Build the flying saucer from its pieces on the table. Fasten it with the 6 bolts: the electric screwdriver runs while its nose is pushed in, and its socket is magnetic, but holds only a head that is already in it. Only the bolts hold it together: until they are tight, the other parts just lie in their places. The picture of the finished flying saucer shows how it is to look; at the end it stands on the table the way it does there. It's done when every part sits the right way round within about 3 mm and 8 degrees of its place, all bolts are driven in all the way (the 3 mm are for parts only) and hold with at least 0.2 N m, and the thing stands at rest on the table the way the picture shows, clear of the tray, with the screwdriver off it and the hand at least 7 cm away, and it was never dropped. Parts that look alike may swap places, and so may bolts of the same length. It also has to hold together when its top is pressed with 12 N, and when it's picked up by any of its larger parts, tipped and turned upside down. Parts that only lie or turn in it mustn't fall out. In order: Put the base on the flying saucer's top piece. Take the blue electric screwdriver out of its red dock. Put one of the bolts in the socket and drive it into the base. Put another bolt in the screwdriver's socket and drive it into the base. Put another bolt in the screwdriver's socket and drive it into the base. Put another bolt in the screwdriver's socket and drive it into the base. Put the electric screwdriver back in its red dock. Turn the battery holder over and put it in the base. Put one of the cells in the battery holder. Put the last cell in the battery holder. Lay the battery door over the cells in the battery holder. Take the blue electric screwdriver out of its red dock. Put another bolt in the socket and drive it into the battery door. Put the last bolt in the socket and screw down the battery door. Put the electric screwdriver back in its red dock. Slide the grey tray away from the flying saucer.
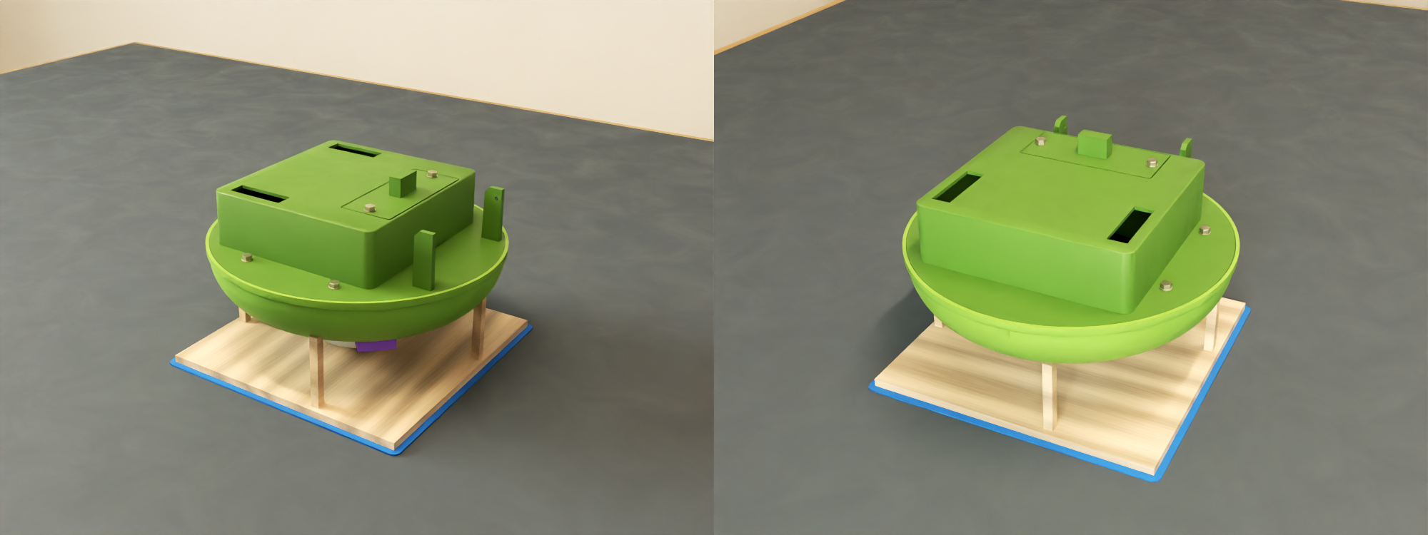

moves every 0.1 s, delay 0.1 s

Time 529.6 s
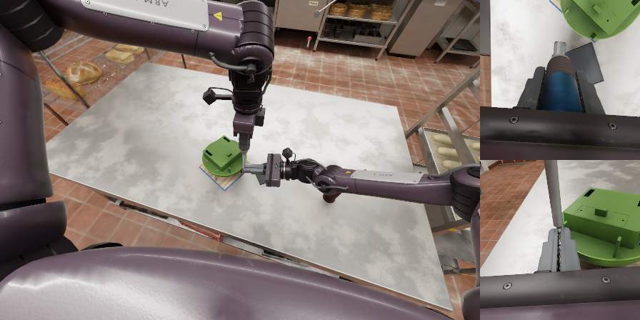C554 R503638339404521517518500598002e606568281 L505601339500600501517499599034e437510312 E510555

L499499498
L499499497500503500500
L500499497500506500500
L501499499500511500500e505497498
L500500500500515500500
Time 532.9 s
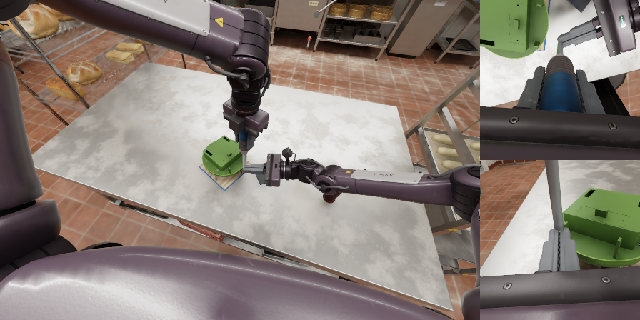C554 R503637339404521517518500598001e606568281 L504601339500600500577500436034e441501306 E510555

hold
hold
hold
hold
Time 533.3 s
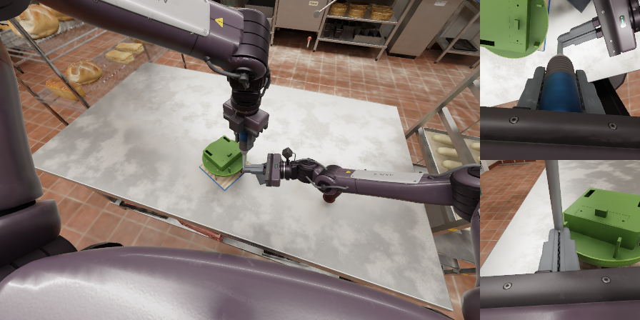C554 R503637339404521517518500598001e606568281 L504601339500600500577500436034e441501306 E510555

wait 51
R500499499500500500514
R500499499500500500508
hold
hold
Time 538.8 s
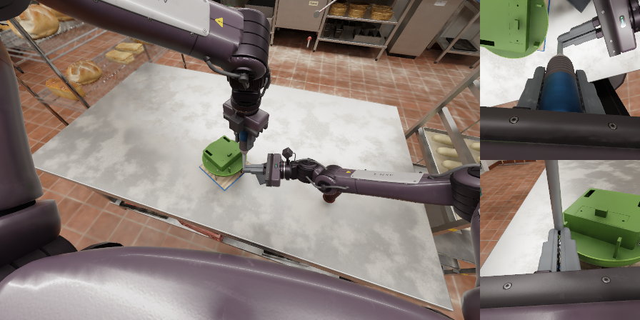C554 R503637339404521517518500598002e606568281 L504601339500600500577500436034e441501306 E510555

hold
R499499498
hold
hold
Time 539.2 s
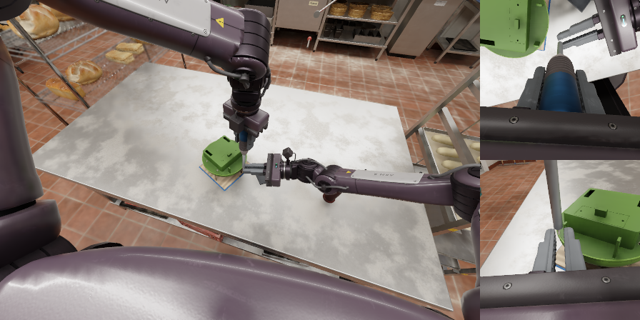C554 R503637339404521517518500598009e606568281 L504601339500600500577500436034e441501306 E510555

hold
hold
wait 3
R501499499 L499496498
R503498498 L499494498
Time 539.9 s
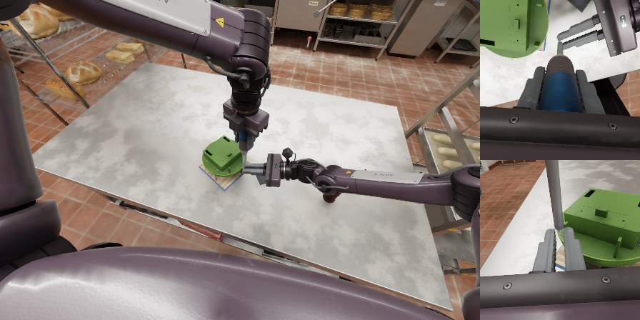C554 R503637339404521517518500598009e606568281 L504601339500600500577500436034e441501306 E510555

R509499498498500497500 L498491499500497499500
R516502500495501494504e508492495 L496488501500492499500
R522508503490503488500 L493489503500483500500
R528516505483505480500e506478499 L490493505500473500500
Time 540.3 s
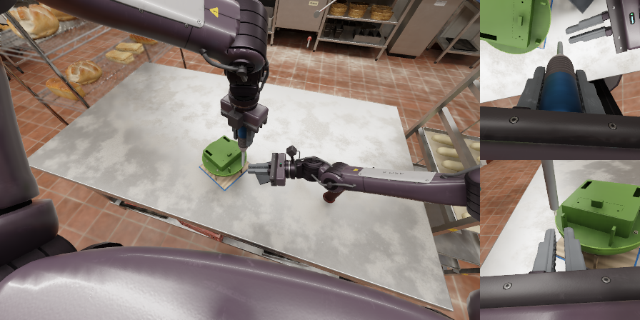C554 R509638339406529517519505598009e609565280 L503598339500600500582499443034e440500305 E510555

R533521509478508473500 L485497506500466500500
R537526511476512467500 L482500507500461500500
R538528512476516464500e482478519 L481502508500458500500
R540527513478519463500 L481502509500457500500
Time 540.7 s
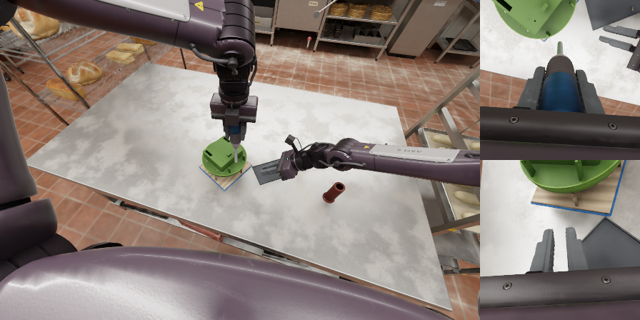C554 R525650344430570513540524588013e609554282 L497598343500600500600500494034e434503307 E510555

R541525512481520464500 L482502509500457500500e490511504
R541524512484521464497 L482502508500457500500
R535521510488519468507e452504528 L483503507500459501500
R527517508493515475500 L485504507500463500500e492510504
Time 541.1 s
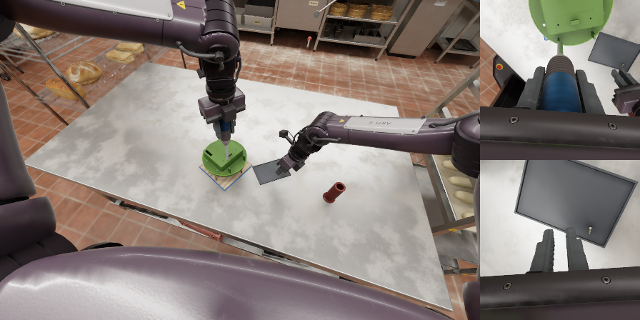C554 R543660349478598504575514564013e595548293 L489599347500600500582500557034e428507308 E510555

R517513504497510483500e470515513 L488506505500471500500
R508508502499505491500 L492508503501480500500
R504507498 L496511500500488500500
R501502499 L499507499
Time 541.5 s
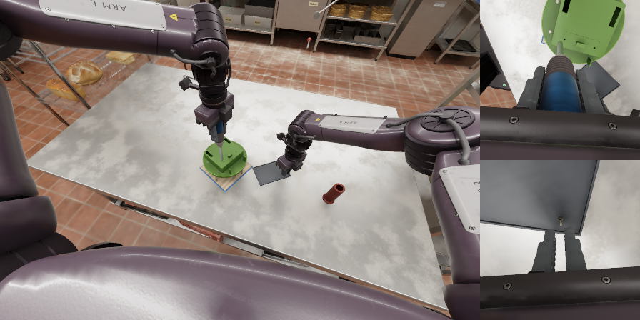C554 R550667351500600500585500553010e583554298 L484605349500600500554500584034e424512310 E510555

L501503499
hold
L500498498
hold
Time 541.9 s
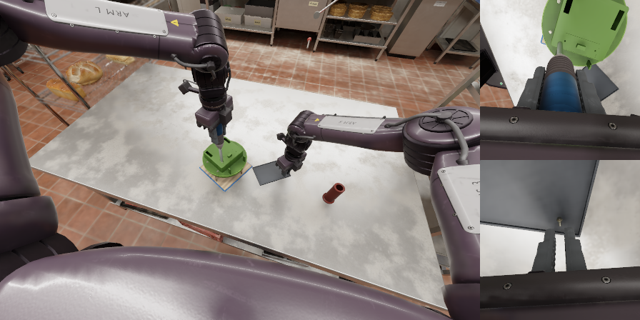C554 R550668351500600500585500553010e583554298 L484607349500600500552500585034e424514310 E510555

hold
hold
hold
hold
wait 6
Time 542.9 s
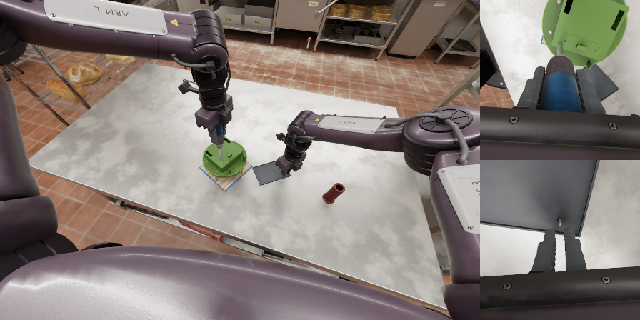C554 R550668351500600500585500553010e583554298 L484607349500600500552500585034e424514310 E510555

hold
hold
hold
hold
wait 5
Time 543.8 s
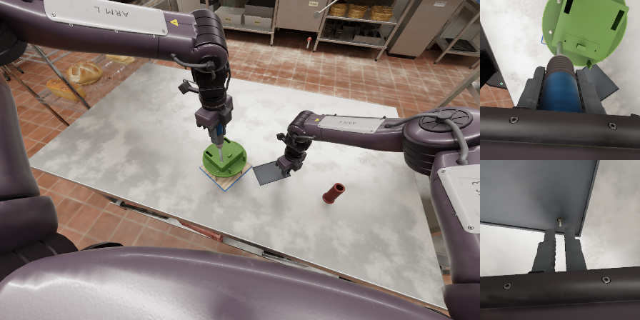C554 R550668351500600500585500553010e583554298 L484607349500600500552500585034e424514310 E510555

hold
hold
hold
hold
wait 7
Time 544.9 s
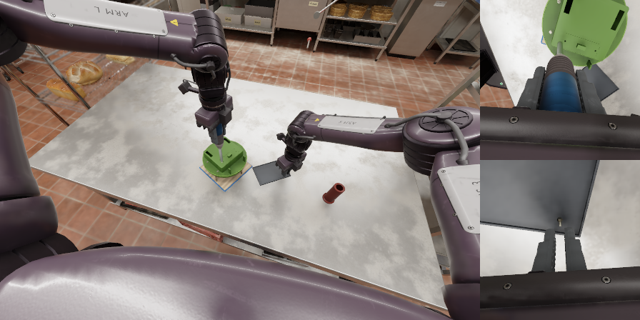C554 R550668351500600500585500553010e583554298 L484607349500600500552500585034e424514310 E510555

hold
hold
hold
hold
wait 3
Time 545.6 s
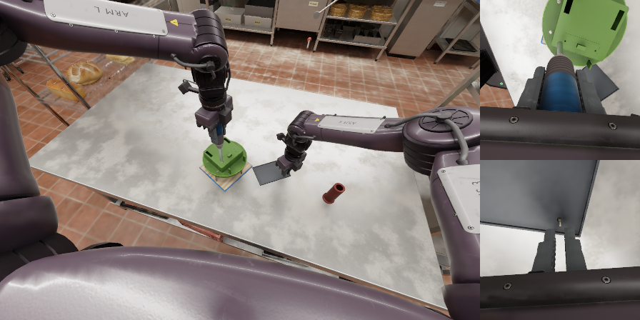C554 R550668351500600500585500553010e583554298 L484607349500600500552500585034e424514310 E510555

hold
hold
hold
hold
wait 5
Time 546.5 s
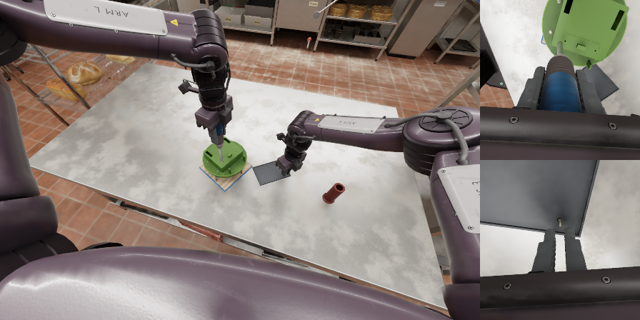C554 R550668351500600500585500553010e583554298 L484607349500600500552500585034e424514310 E510555

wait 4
R500500499 L501499500
R499502500500501499500 L502500503
R498505502 L503501504
R497507504500501500500 L502501503
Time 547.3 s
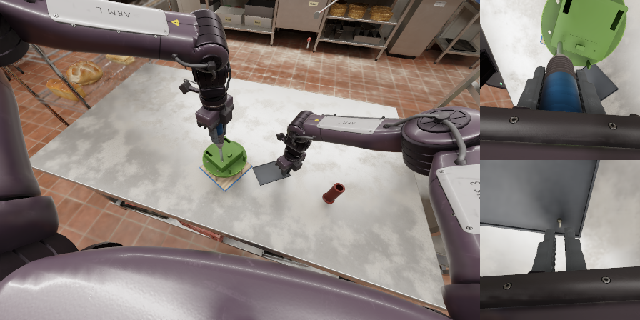C554 R550668351500600500585500553010e582555299 L484607350500600500552500585034e424514311 E510555

R498507504 L501501502
R499506501500501500500 L501501500501499500500
R499505499 L501501499
R500503499501500500490 L500501498500500500500
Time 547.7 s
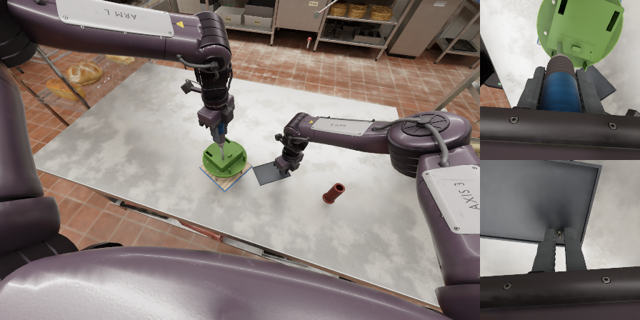C555 R549672353500600500586500552010e579558299 L485608352500600501552499586034e426515311 E510555

R501502499
hold
hold
L500498498
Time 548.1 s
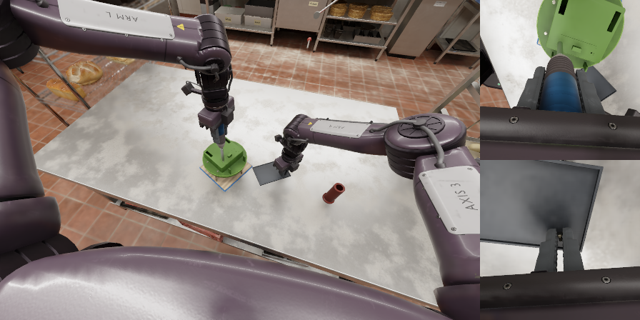C554 R549673353500600500586500552006e579559299 L485609352500600500552500586034e426515312 E510555

L501499498
L502498499
L502498500
L501498500
L499499500
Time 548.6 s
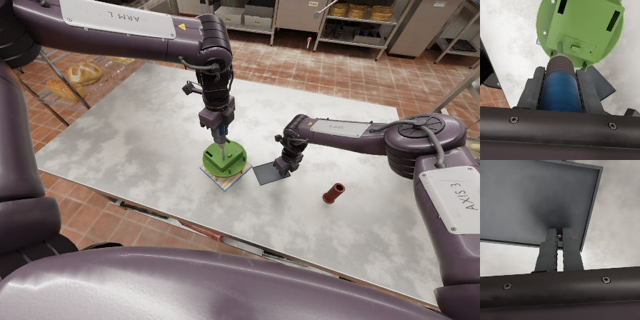C554 R549673353500600500586500552006e579559299 L485609352500600500552500586034e426515312 E510555

L498499499
R500499499 L498499497
R499500501 L499499496
R498499503 L500499496
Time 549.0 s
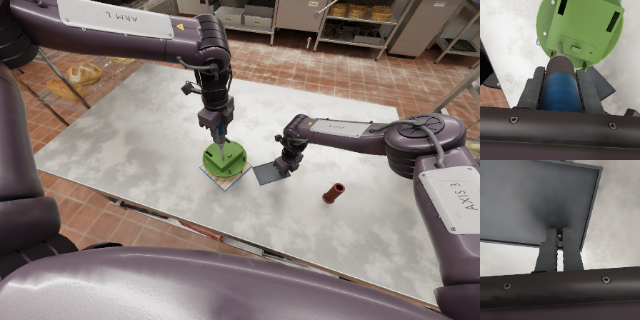C554 R549673354500600500586500552006e579559299 L485609352500600501552499586034e425515312 E510555

R497499506 L502499497
R497499506 L503498499
R499499504500500500514 L503498501
R500499501500500500504 L501498502
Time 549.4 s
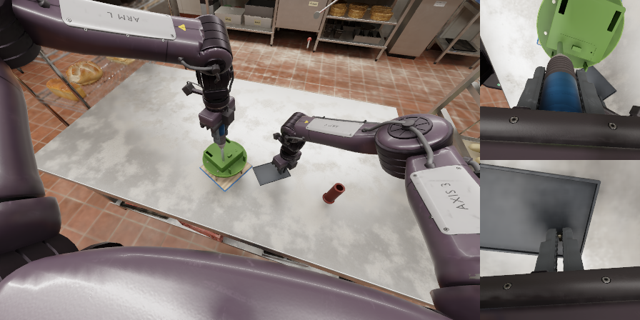C554 R548673357500600500586500551006e575560300 L486609352500600500552500586034e427515312 E510555

L499499501
L497499499
L496499497
L498499497
